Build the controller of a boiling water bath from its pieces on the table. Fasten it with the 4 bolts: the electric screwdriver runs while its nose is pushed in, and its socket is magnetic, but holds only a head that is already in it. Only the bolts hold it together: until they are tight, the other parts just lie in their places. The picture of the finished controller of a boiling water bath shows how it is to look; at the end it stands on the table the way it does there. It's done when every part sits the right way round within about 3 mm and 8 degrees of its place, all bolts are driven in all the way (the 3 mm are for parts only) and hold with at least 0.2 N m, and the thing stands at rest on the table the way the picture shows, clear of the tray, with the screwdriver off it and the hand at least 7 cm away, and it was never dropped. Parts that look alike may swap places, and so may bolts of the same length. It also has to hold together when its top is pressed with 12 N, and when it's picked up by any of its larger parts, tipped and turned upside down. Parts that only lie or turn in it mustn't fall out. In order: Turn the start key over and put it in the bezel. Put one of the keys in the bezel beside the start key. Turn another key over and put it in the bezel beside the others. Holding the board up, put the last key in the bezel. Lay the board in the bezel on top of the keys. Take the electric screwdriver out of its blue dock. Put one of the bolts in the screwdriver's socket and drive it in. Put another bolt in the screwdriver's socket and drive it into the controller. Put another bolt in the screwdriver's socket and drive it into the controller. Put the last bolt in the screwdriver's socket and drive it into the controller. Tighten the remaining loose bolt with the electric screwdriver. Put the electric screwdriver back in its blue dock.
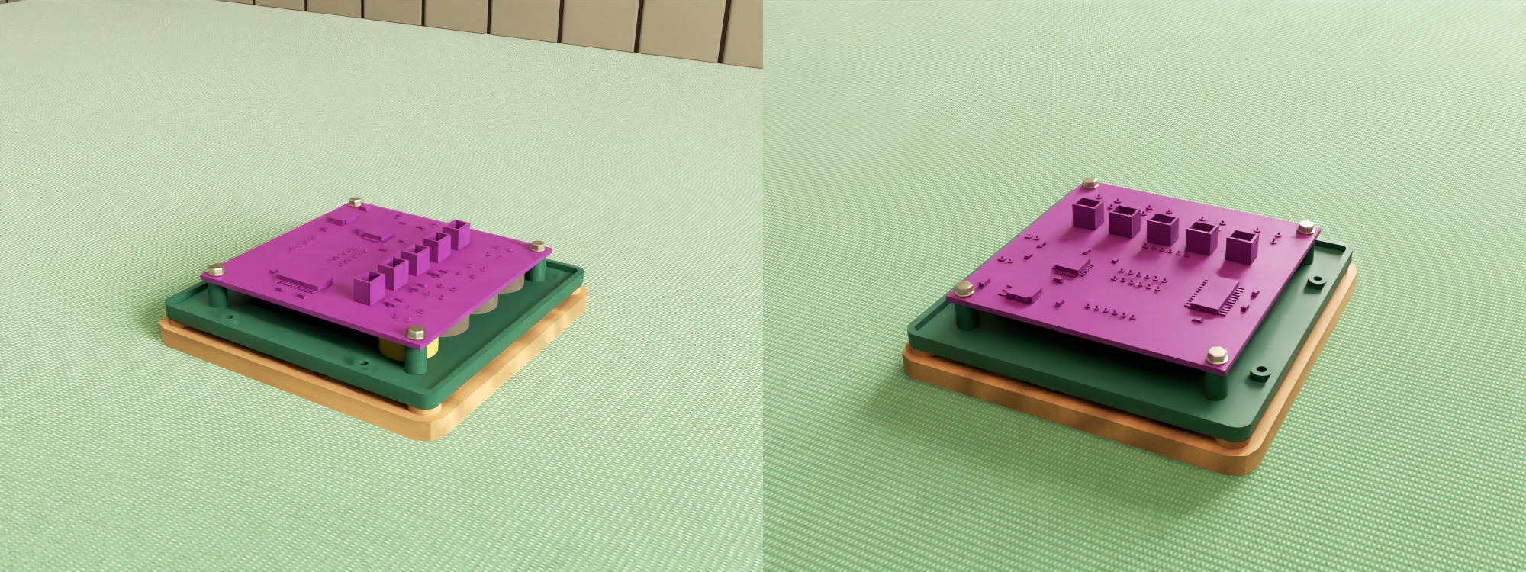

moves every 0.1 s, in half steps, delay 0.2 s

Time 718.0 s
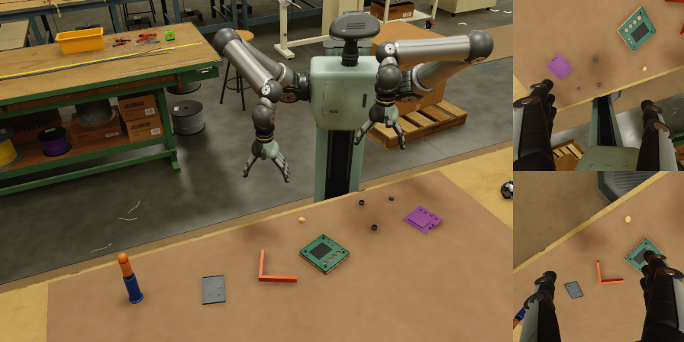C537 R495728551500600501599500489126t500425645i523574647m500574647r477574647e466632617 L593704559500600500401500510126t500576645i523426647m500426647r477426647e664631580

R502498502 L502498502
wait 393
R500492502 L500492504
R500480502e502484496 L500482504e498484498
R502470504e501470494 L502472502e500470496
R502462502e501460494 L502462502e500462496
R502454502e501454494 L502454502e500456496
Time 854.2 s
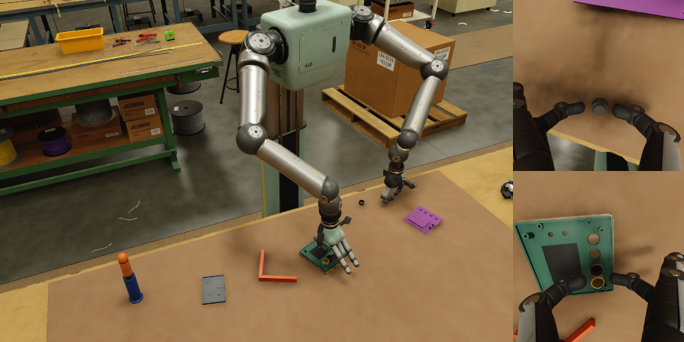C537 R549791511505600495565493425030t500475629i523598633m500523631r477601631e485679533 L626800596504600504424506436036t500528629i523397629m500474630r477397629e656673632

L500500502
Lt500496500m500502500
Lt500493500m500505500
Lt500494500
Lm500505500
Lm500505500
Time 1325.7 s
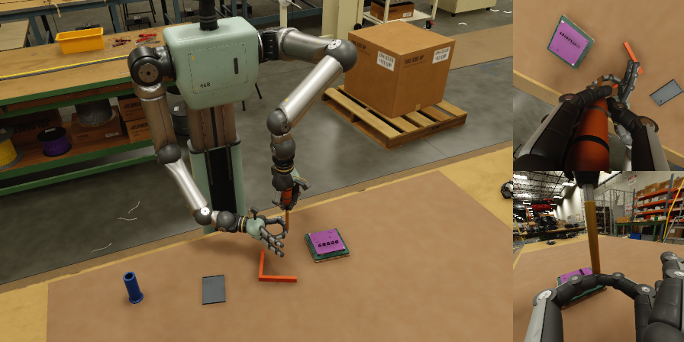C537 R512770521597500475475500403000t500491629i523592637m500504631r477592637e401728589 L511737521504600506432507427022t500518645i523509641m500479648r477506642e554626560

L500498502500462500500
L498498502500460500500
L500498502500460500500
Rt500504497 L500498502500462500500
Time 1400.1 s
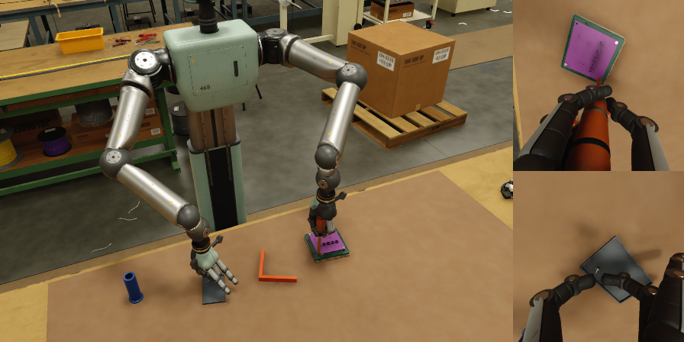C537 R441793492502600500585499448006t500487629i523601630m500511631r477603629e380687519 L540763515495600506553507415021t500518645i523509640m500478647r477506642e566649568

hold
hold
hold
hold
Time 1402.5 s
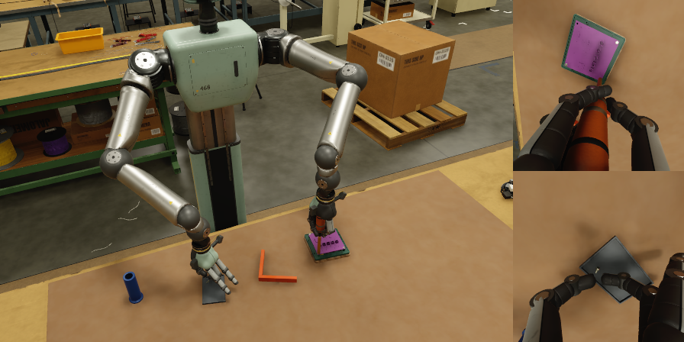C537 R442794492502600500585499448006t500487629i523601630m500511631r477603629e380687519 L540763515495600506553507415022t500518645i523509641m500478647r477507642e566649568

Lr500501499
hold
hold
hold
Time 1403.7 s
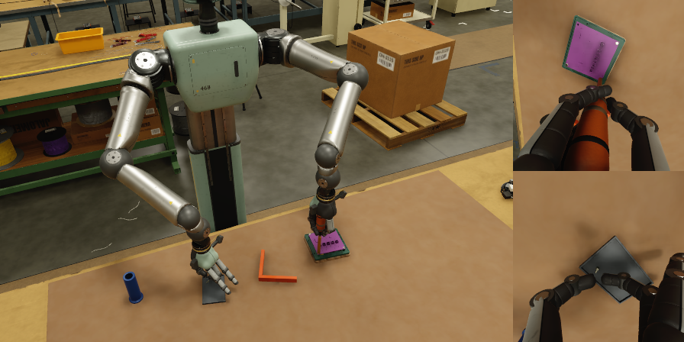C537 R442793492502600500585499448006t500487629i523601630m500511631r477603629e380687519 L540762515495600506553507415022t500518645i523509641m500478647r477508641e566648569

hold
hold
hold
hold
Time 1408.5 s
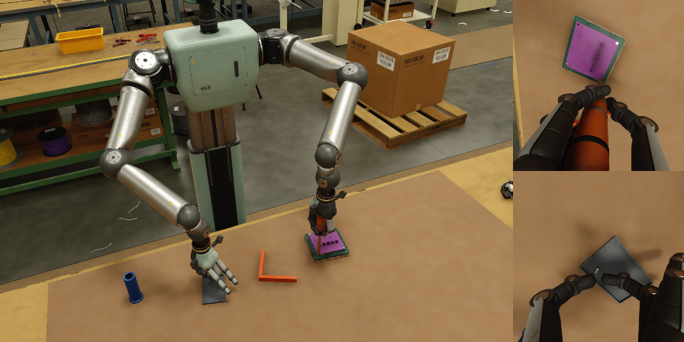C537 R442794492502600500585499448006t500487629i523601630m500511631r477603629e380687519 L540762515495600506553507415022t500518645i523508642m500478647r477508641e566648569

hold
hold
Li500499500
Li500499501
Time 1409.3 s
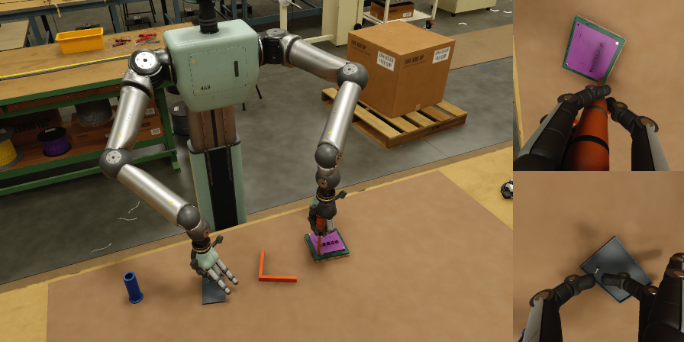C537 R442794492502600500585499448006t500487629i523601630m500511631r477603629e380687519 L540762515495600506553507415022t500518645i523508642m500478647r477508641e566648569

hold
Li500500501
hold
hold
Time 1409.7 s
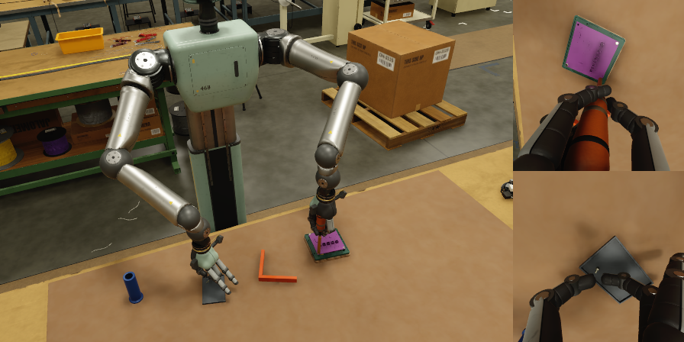C537 R442794492502600500585499448006t500487629i523601630m500511631r477603629e380687519 L540762515495600506553507415022t500518645i523508641m500478647r477508641e566648569

Li500501499
hold
hold
hold
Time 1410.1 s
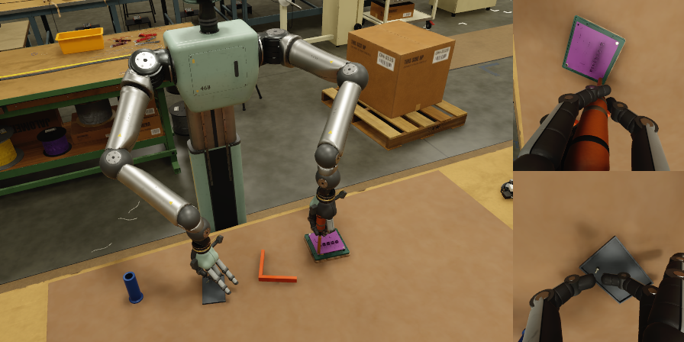C537 R442794492502600500585499448006t500487629i523601630m500511631r477603629e380687519 L540762515495600506553507415022t500518645i523508642m500478647r477508641e566648569

hold
hold
hold
hold
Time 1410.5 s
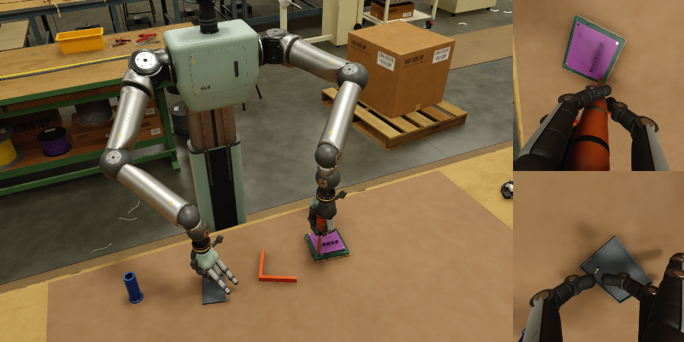C537 R442794492502600500585499448006t500487629i523601630m500511631r477603629e380687519 L540762515495600506553507415022t500518645i523508642m500478647r477508641e566648569

hold
hold
Li500499500
hold
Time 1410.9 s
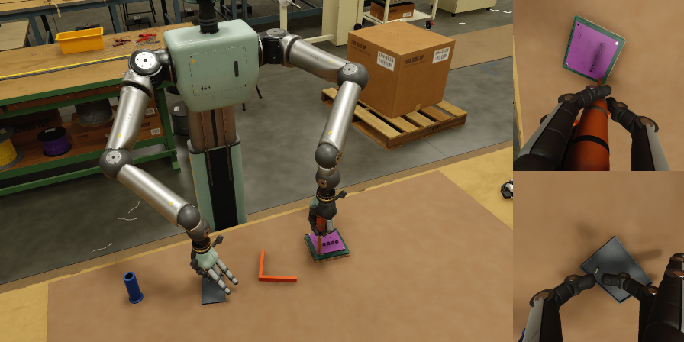C537 R442794492502600500585499448006t500487629i523601630m500511631r477603629e380687519 L540762515495600506553507415022t500518645i523508642m500478647r477508641e566648569

hold
hold
hold
hold
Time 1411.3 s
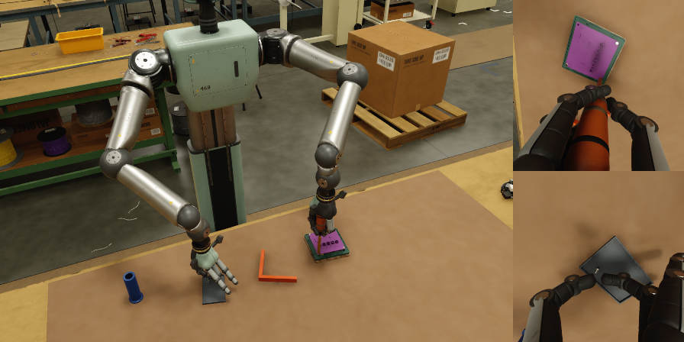C537 R442794492502600500585499448006t500487629i523601630m500511631r477603629e380687519 L540762515495600506553507415022t500518645i523508642m500478647r477508641e566648569

hold
L500498502500500498500
L496500504498500496500
L493502507495500494500
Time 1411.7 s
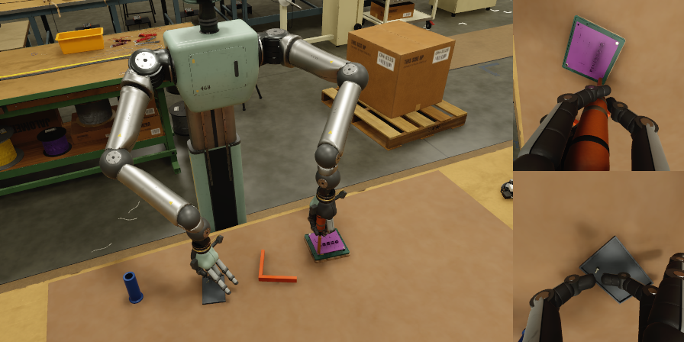C537 R442794492502600500585499448006t500487629i523601630m500511631r477603629e380687519 L540762515495600506553507415022t500518645i523508642m500478647r477508641e566648569

L491502509495500492500
L489502511493500491500
L485502514491500487500
L482502516490500485500
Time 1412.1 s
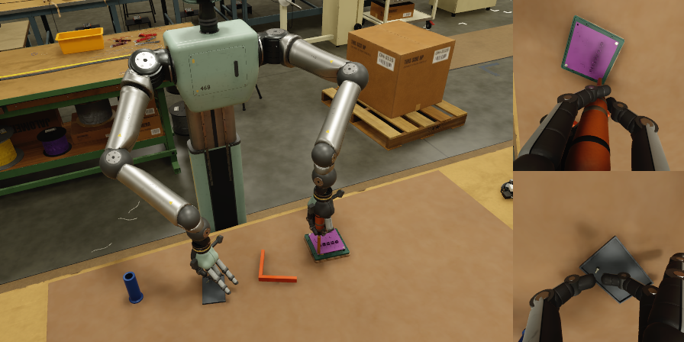C537 R442793492502600500585499448006t500487629i523601630m500511631r477603629e380687519 L539763516499600503553503415022t500518645i523508642m500478647r477508641e567648569

L482504516490500485500
L482504516488500485500
L480506516488500485500
L480506516490500485500
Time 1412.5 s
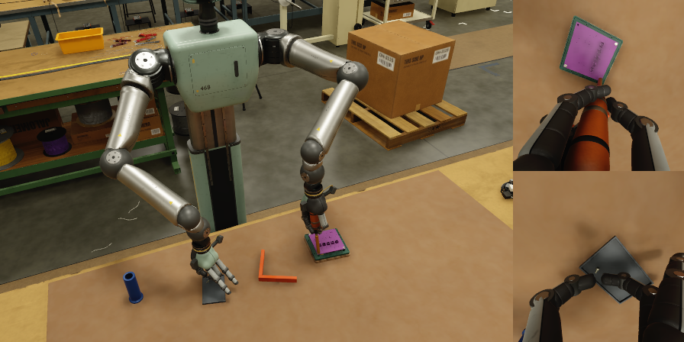C537 R442794492502600500585499448006t500487629i523601630m500511631r477603629e380687519 L536763518510599496553491416022t500518645i523508641m500479647r477508641e566648568

L482506516491500487500
L484504516491500487500
L487504513491500489500
L491500509493500493500
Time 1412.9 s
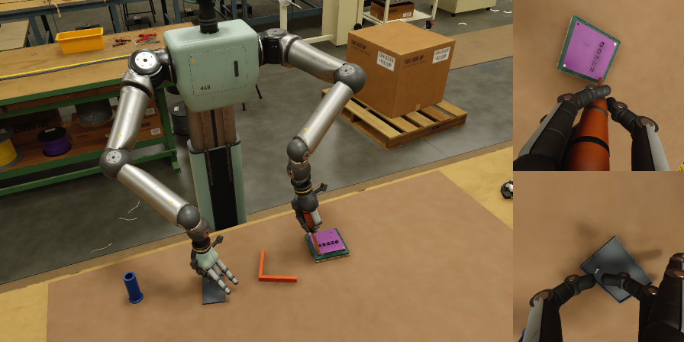C537 R442794492502600500585499448006t500487629i523601630m500511631r477603629e380687519 L532763521520597488551479417022t500518645i523508642m500479647r477508641e564648566

L497496506498500496500i500502499
L500492504
L500486502
L500482502t500481492i500501500
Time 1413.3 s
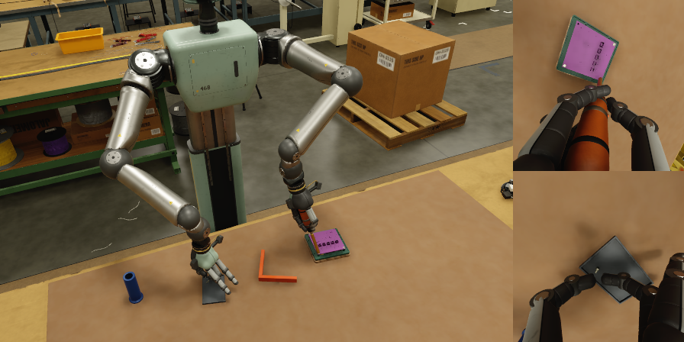C537 R442794492502600500585499448006t500487629i523601630m500511631r477603629e380687519 L531764522526595483550472418022t500518645i523508641m500478647r477508641e561649564

hold
L500494502
hold
hold
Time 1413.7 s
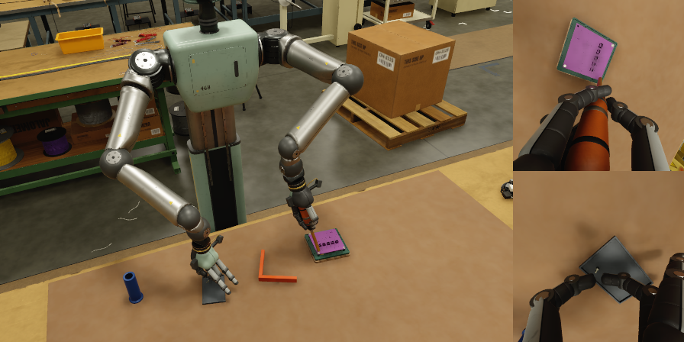C537 R442793492502600500585499448006t500487629i523601630m500511631r477603629e380687519 L531762522526595483550472418022t500518645i523509641m500478647r477508641e562648565

hold
hold
Li500499500r500499501
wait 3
Li500502499
hold
hold
Li500501500
Li500500501r500501500
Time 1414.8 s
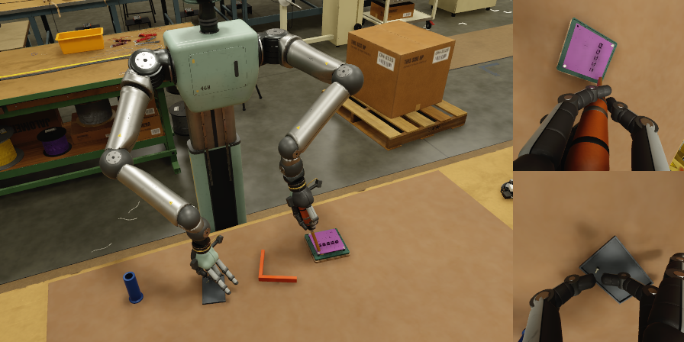C537 R442794492502600500585499448006t500487629i523601630m500511631r477603629e380687519 L531762522526595483550472418022t500518645i523509641m500478647r477507642e562648565

hold
hold
Li500500499
hold
hold
hold
Li500499501
hold
hold
hold
hold
hold
hold
Lr500499500
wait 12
Li500499501
hold
hold
Li500502498
hold
hold
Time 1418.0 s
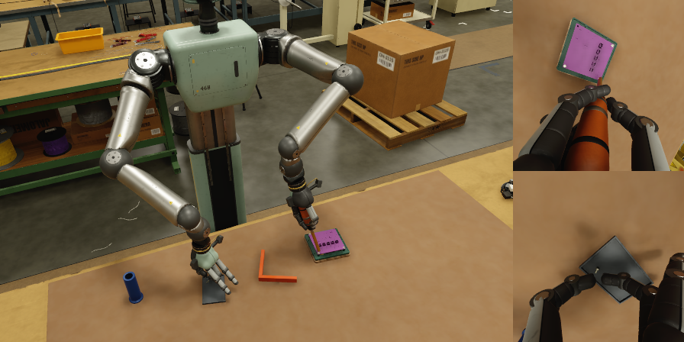C537 R442794492502600500585499448006t500487629i523601630m500511631r477603629e380687519 L531762522526595483550472418022t500518645i523507643m500478647r477507642e562648565

hold
Li500500501
Li500499501
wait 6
Rt500497500m500502500
R500504502500498500500m500503500
R500508504500496500500
R499508506500496500500
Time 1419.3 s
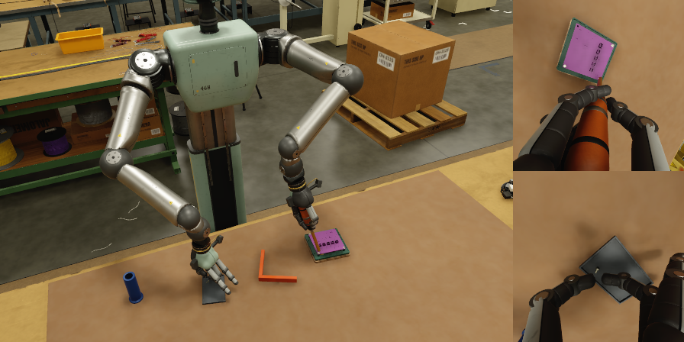C537 R442794492502600500585499448008t500486629i523601630m500512631r477603629e380687519 L531762522526595483550472418022t500518645i523508642m500478647r477507642e562648565

R499508506500496500500 Li500499501
R498510504500496500500
R500510504
R500508504
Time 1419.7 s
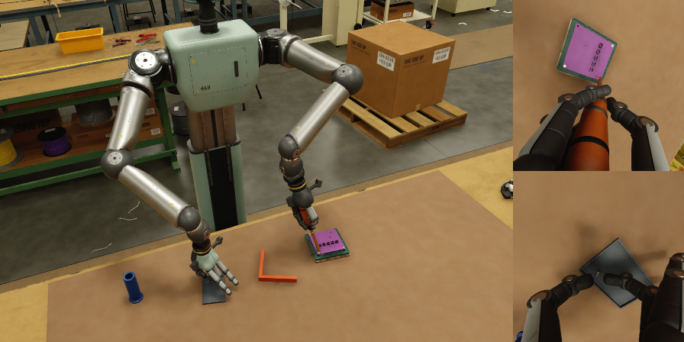C537 R442796493502600501587499451012t500484629i523601630m500514631r477603629e381688519 L531762522526595483550472418022t500518645i523508642m500478647r477507642e562648565

R500506502 Li500502498
R500504498
R498502498
hold
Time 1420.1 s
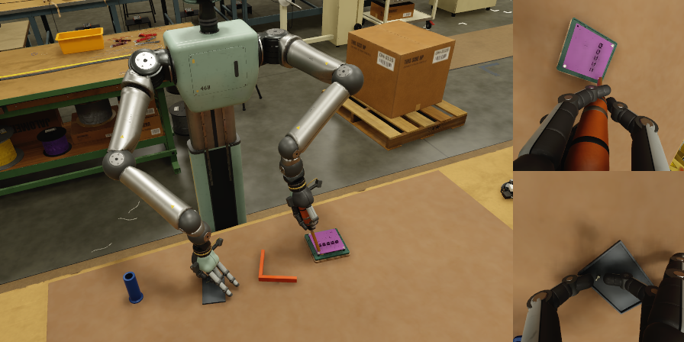C537 R442798493502600501587499451012t500484629i523601630m500514631r477603629e382689520 L531762522526595483550472418022t500518645i523508642m500478647r477507642e562648565

Li500499501
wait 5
Rt500504500m500497500 Lt500480492
Rt500506500m500495500 Li500499501
Rm500495500
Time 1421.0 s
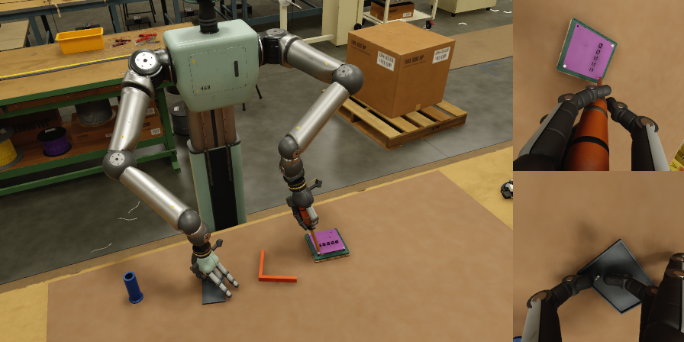C537 R441799492502600501587499451012t500484629i523601630m500514631r477603629e382689520 L531762522526595483550472418022t500518645i523508642m500478647r477507642e562648565

Rt500505500m500495500 Lt500481492
Rt500504500m500495500
Rt500504500m500495500
R502498502t500499499i500501499m500498498
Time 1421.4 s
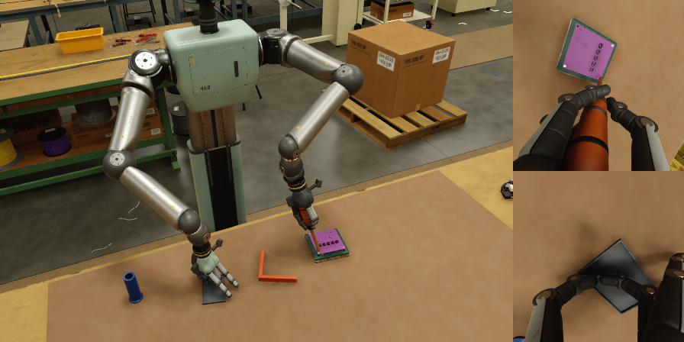C537 R441799492502600501587499451001t500490629i523601630m500509631r477603629e382689520 L531762522526595483550472418022t500518645i523507643m500478647r477507642e562648565

R508498501r500499501
R516498500i500499500r500498501
R520498498t500501499r500498502
R520498500m500499500
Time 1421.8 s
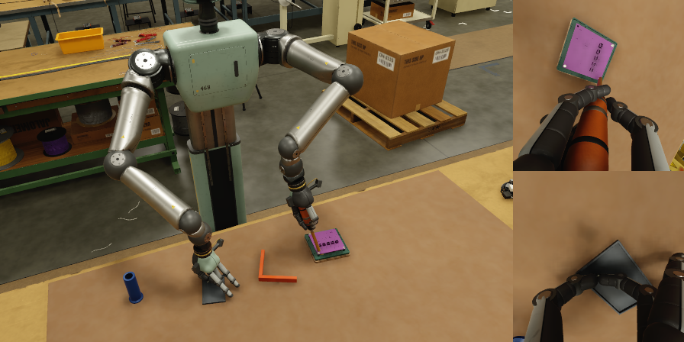C537 R442798492502600501587499451000t500490629i523601631m500507630r477603629e382689520 L531762522526595483550472418022t500518645i523507643m500478647r477507642e562648565

R518500502r500498501
R514500502 Li500499500
Rt500498500i500507494m500502500r500500499
Rt500496500m500506500r500503498
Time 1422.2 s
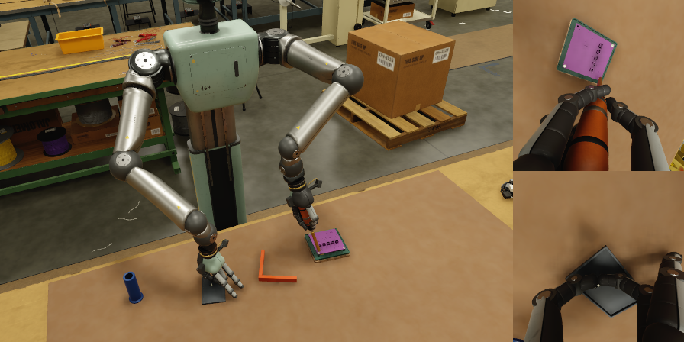C537 R447799492502600501587499451000t500490629i523596635m500507630r477599632e387690519 L531762522526595483550472418022t500518645i523507643m500478647r477507642e562648565

Rt500494500i500507494m500507500r500503498 Li500503498
Ri500503497r500502498
hold
Rr500503497 Li500501500
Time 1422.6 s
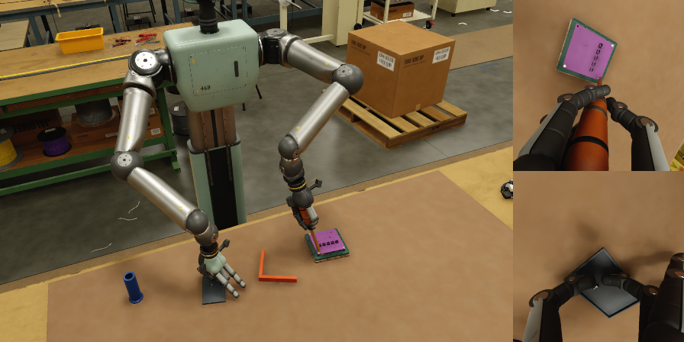C537 R447799492502600501587499451008t500486629i523602630m500512630r477602630e387690519 L531762522526595483550472418022t500518645i523508642m500478647r477507642e562648565

Rr500504496 Li500500501
Rr500504496
Rr500504496
Rr500504496 Li500500499
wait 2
Li500499501
hold
R500492500
R498482500r500503497
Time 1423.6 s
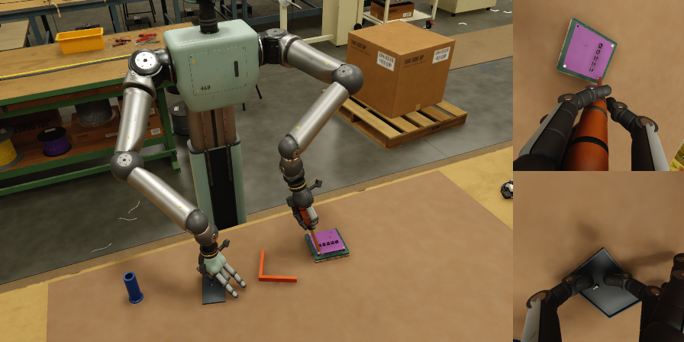C537 R447799492502600501587499451012t500484629i523603629m500514630r477599632e387690519 L531762522526595483550472418022t500518645i523508642m500478647r477507642e562648565

R498478500502500498500
R498484500505500493500t500501500i500498502r500503498
R498490496511500489500
R498492496512500485500i500497502r500502498
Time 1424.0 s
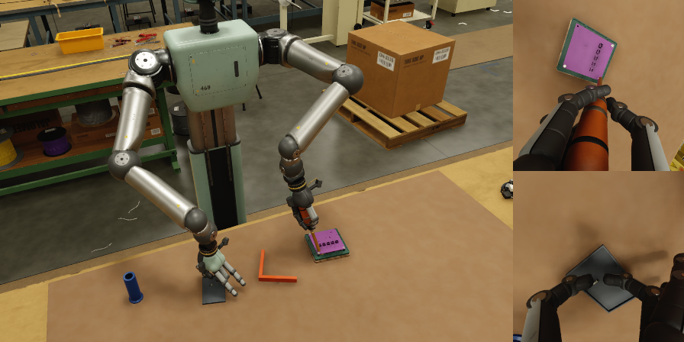C537 R447796491503600502587498451012t500484629i523603629m500514630r477599633e386689519 L531762522526595483550472418022t500518645i523508642m500478647r477507642e562648565

R496494496511500487500i500498502m500499500
R498494500509500491500r500498501
R500496502506500495500i500499501
R500498502502500498500i500500499r500499501
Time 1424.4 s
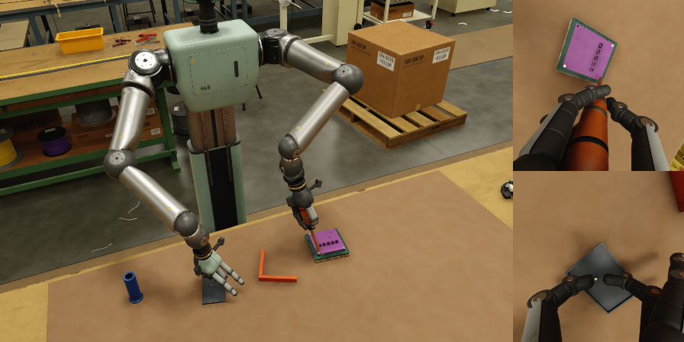C537 R447794490511599509587494451011t500485628i523600631m500514630r477601631e383688519 L531762522526595483550472418022t500518645i523508642m500478647r477507642e562648565

Ri500501499
R498498502i500499500
Ri500499501
hold
hold
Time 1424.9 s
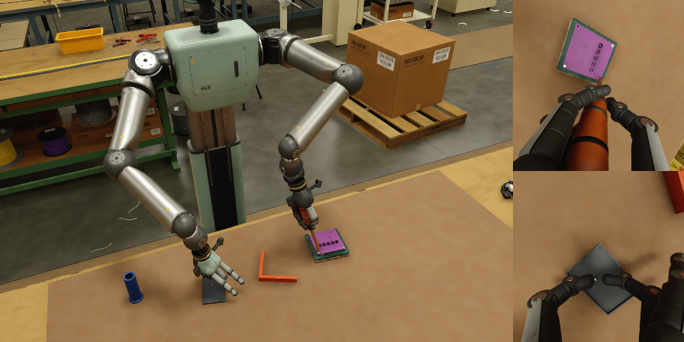C537 R447794490514598512587494451010t500485629i523599632m500513630r477599632e383688519 L531762522526595483550472418022t500518645i523508642m500478647r477507642e562648565

hold
Li500499501
hold
hold
Li500503498r500499501
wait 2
Li500500499r500500499
Li500499500r500501499
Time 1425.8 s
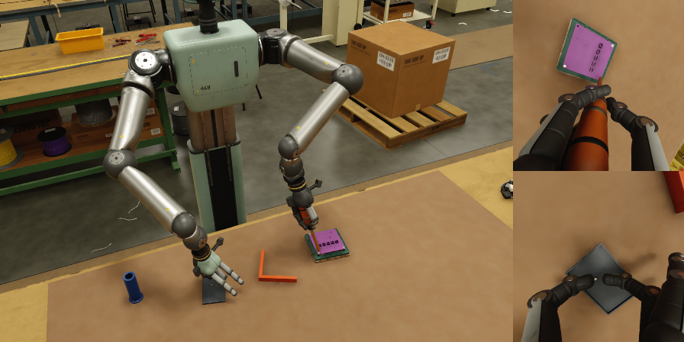C537 R447794490514598512587494451010t500485629i523599632m500513630r477599632e383688519 L531762522526595483550472418022t500518645i523509642m500478647r477506642e562648565

Li500498501
hold
Lr500500501
hold
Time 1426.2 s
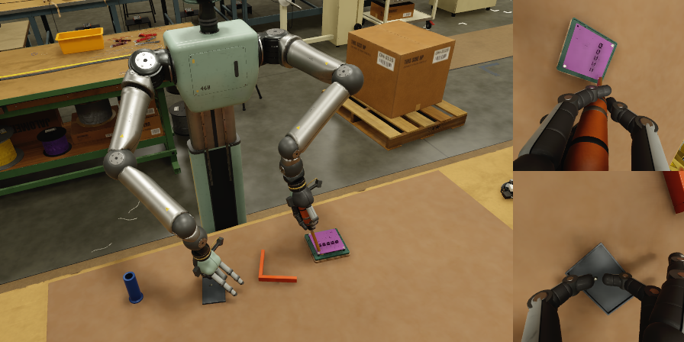C537 R447794490514598512587494451010t500485629i523599632m500513630r477599632e383688519 L531762522526595483550472418022t500518645i523508642m500478647r477507641e562648565

hold
Li500502499
Lr500500499
hold
hold
hold
hold
Li500500499
Li500499500
hold
hold
hold
hold
hold
Li500499501
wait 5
Lr500499501
hold
hold
Li500502499
hold
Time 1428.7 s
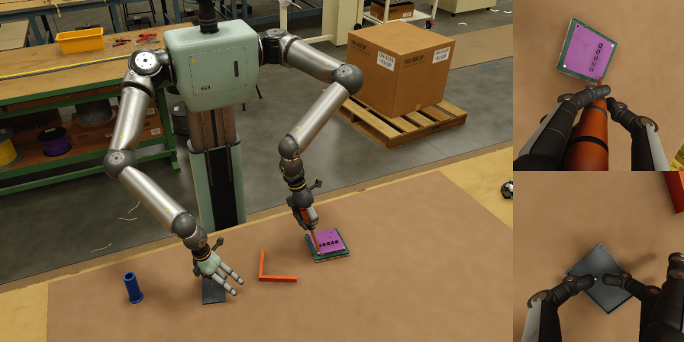C537 R447794490514598512587494451010t500485629i523599632m500513630r477599632e383688519 L531762522526595483550472418022t500518645i523508642m500478647r477506642e562648565

Lr500501500
Lr500501499
hold
hold
hold
Li500499500r500499501
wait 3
Li500502500
hold
Li500502499r500501499
Li500501499
hold
Li500499500
hold
Lr500500501
hold
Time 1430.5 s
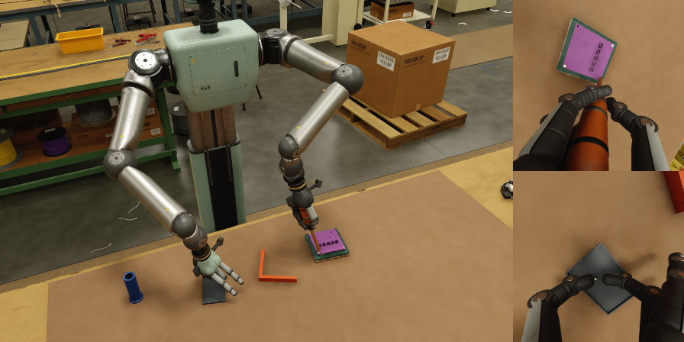C537 R447794490514598512587494451010t500485629i523599632m500513630r477599632e383688519 L531762522526595483550472418022t500518645i523509641m500478647r477507642e562648565

hold
Lr500500499
Li500499501
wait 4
Lr500500501
hold
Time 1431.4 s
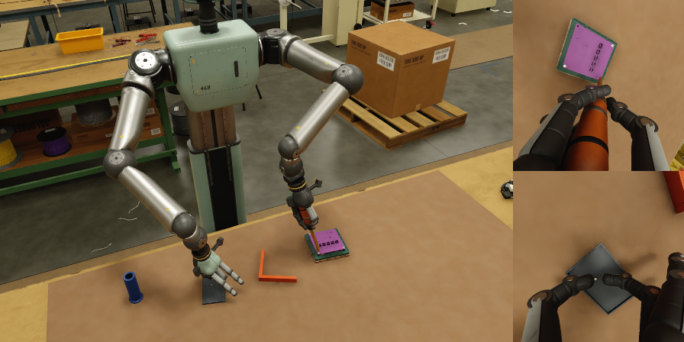C537 R447794490514598512587494451010t500485629i523599632m500513630r477599632e383688519 L531762522526595483550472418022t500518645i523508642m500478647r477507641e562648565

hold
hold
Lr500500499
hold
hold
hold
Lr500500501
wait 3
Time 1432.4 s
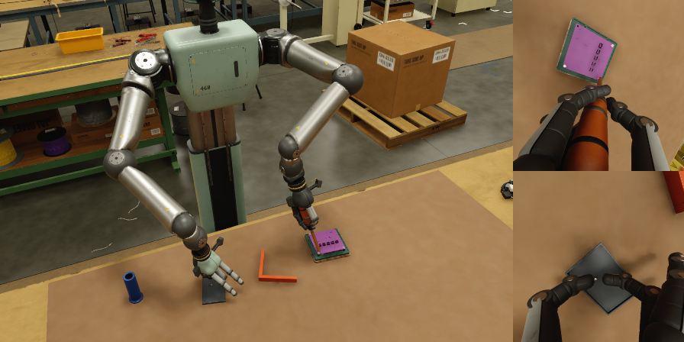C537 R447794490514598512587494451010t500485629i523599632m500513630r477599632e383688519 L531762522526595483550472418022t500518645i523508642m500478647r477506642e562648565

hold
Li500499501
hold
Li500502499
Lr500500499
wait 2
Li500500499
hold
Li500499500
Li500499501
hold
R493492493
R486486479
R483484474
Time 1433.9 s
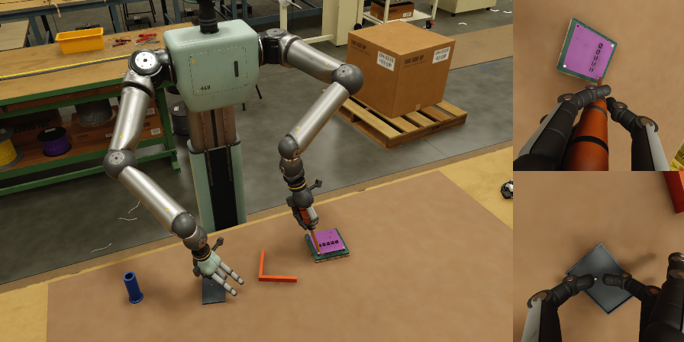C537 R447794490514598512587494451010t500485629i523599632m500513630r477599632e383688519 L531762522526595483550472418022t500518645i523508642m500478647r477507641e562648565

R486484477
R491488487
hold
hold
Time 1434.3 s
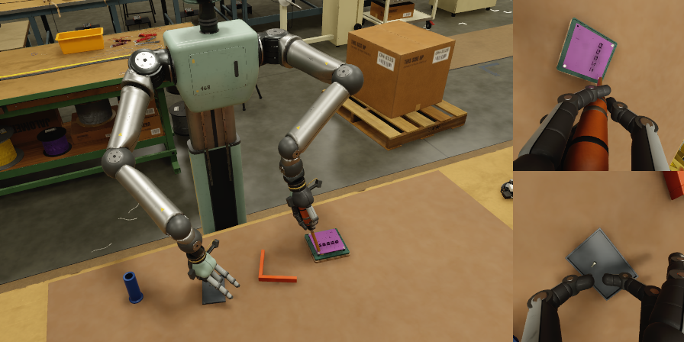C537 R444791485514598512587494451010t500485629i523599632m500513630r477599632e382686518 L531762522526595483550472418022t500518645i523508642m500478647r477507641e562648565

Li500499501
R500498502
Lr500500501
Li500503498r500499501
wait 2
Li500501500r500501500
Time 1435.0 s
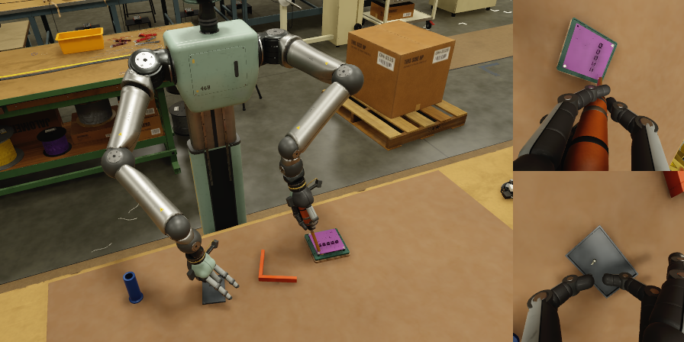C537 R443791484514598512587494451010t500485629i523599632m500513630r477599632e382686517 L531762522526595483550472418022t500518645i523507642m500478647r477506642e562648565

Li500499500
Li500499501
Lt500480491r500500499
hold
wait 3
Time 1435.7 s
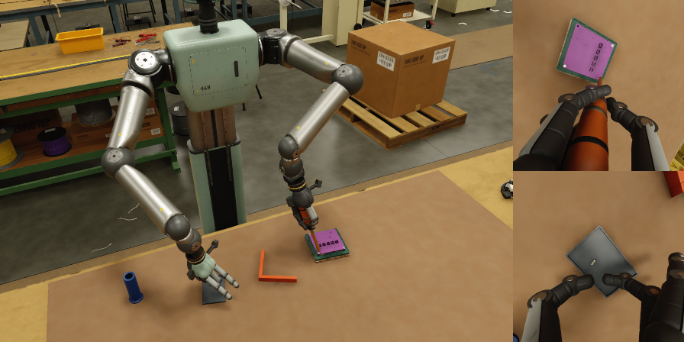C537 R443791484514598512587494451010t500485629i523599632m500513630r477599632e382686517 L531762522526595483550472418022t500518645i523508642m500478647r477507641e562648565

hold
hold
hold
Li500499500
hold
Lr500500501
hold
Lt500481492
Li500502499
hold
hold
Lr500501499
hold
hold
hold
Li500499500r500499500
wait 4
